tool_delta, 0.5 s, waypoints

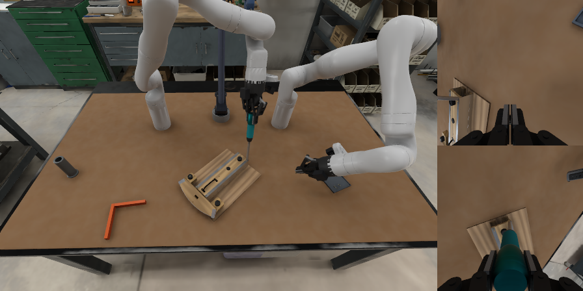R 136 530 605, 0 94 -35, 48 -31 -82, 34. L 341 677 449, -46 79 40, 67 61 -43, 2. Camera 772, 0 76 65, 100 0 0

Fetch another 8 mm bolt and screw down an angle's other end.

R498501492500500500466 L473492525515498563498
